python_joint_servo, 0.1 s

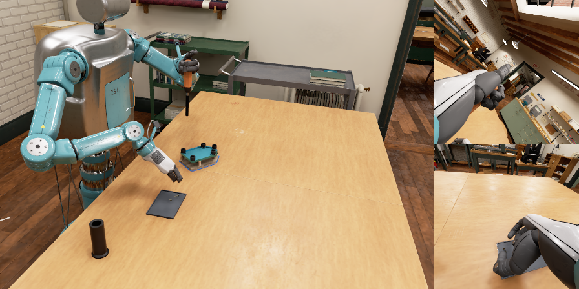R joints 19 54 -32 127 26 -68 96, 459 -233 80, 14 50 -85, 83 -53 -17, 23, tips 17 21 107, 16 73 108, 6 44 74. L joints 62 20 -55 119 37 -26 116, 431 -124 442, -27 -95 13, -96 26 -7, 0, tips 65 -95 80, 23 -37 62, 5 -34 59. Torso joints 280. Base. Camera 862 -1297 783, -21 87 -45, 97 25 4
right.servo_j([0.328, 0.948, -0.551, 2.213, 0.457, -1.187, 1.668])
right.gripper.move(0.023)
right.move_thumb(0.017, 0.021, 0.107)
right.move_index(0.016, 0.073, 0.108)
right.move_middle(0.006, 0.044, 0.074)
left.servo_j([1.086, 0.355, -0.961, 2.069, 0.645, -0.450, 2.029])
left.gripper.move(0.000)
left.move_thumb(0.065, -0.095, 0.080)
left.move_index(0.023, -0.037, 0.062)
left.move_middle(0.005, -0.034, 0.059)
torso.move(0.280)
base.move(0.000, 0.000, 0.000)

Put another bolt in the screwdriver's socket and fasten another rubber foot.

right.servo_j([0.386, 0.860, -0.604, 2.219, 0.324, -1.418, 1.729])
right.gripper.move(0.022)
right.move_middle(0.006, 0.043, 0.074)
left.servo_j([1.091, 0.357, -0.963, 2.069, 0.647, -0.452, 2.028])
left.move_thumb(0.064, -0.095, 0.079)
left.move_index(0.022, -0.040, 0.059)
left.move_middle(0.005, -0.039, 0.054)
